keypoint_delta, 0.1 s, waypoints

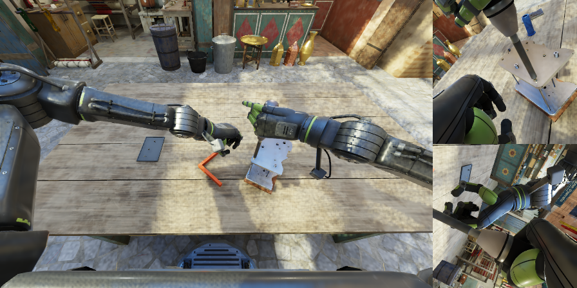R 116 281 342, -17 28 94, -98 0 -18, 0, tips 15 43 122, 21 49 125, 4 44 121, -12 47 122, -27 89 109. L 51 428 326, 21 98 -4, -77 14 -63, 4, tips 17 -33 107, 18 -61 108, 7 -43 74, -10 -40 66, -21 -39 60. Base. Head 0 50. Camera 581, 0 77 64, 100 0 0

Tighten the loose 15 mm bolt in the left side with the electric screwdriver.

R500499500500500500500500500t506522491i497474485m500499499r500500500l500500500 L500499500497501498504500504t500500500i500500500m500500499r500500499l500500500 B500500500 E502500
